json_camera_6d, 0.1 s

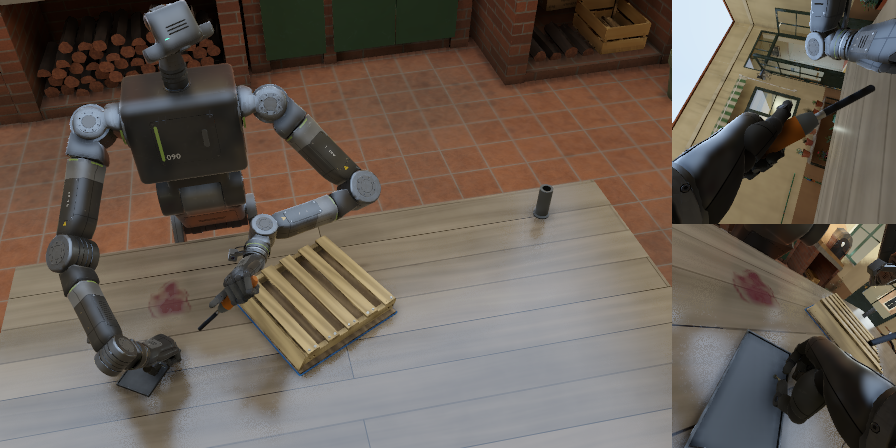R -432 355 1709, 7 70 71, 51 -64 57, 3, tips 18 34 107, 18 60 108, 6 44 74, -10 41 66, -22 39 59. L -207 208 1568, 26 94 -22, 62 1 79, 0, tips 65 -96 79, 21 -30 70, 6 -28 60, -11 -27 53, -27 -36 65. Base. Camera 1415, -4 -73 -68
{"right": {"position": [-0.432, 0.355, 1.709], "rotation": [-0.855, -0.325, 0.405, 0.514, -0.638, 0.573], "gripper": 0.003, "thumb": [0.018, 0.034, 0.107], "index": [0.018, 0.060, 0.108], "middle": [0.006, 0.044, 0.074], "ring": [-0.010, 0.041, 0.066], "little": [-0.022, 0.039, 0.059]}, "left": {"position": [-0.207, 0.208, 1.568], "rotation": [-0.744, 0.336, 0.577, 0.617, 0.015, 0.787], "gripper": 0.000, "thumb": [0.065, -0.096, 0.079], "index": [0.021, -0.030, 0.070], "middle": [0.006, -0.028, 0.060], "ring": [-0.011, -0.027, 0.053], "little": [-0.027, -0.036, 0.065]}, "base": [0.000, 0.000, 0.000]}

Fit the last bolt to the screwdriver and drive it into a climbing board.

{"right": {"position": [-0.435, 0.360, 1.715], "rotation": [-0.855, -0.326, 0.403, 0.514, -0.633, 0.579], "gripper": 0.003, "thumb": [0.018, 0.034, 0.107], "index": [0.019, 0.059, 0.108], "middle": [0.006, 0.043, 0.074], "ring": [-0.010, 0.041, 0.066], "little": [-0.021, 0.039, 0.059]}, "left": {"position": [-0.207, 0.207, 1.568], "rotation": [-0.745, 0.334, 0.577, 0.616, 0.014, 0.788], "gripper": 0.000, "thumb": [0.064, -0.095, 0.080], "index": [0.022, -0.029, 0.067], "middle": [0.006, -0.031, 0.059], "ring": [-0.011, -0.028, 0.051], "little": [-0.027, -0.036, 0.064]}, "base": [0.000, 0.000, 0.000]}
